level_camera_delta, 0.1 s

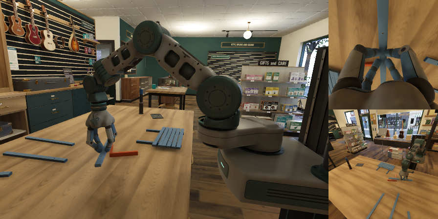R -241 315 670, 8 100 -2, -80 8 60, 22, tips 0 -21 156, 20 0 156, 0 20 156, -21 0 156. Base. Camera 398, 1 21 98, 100 -4 0

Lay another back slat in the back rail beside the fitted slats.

R525498547501506498485t500511494i481500490m500484491r518500491
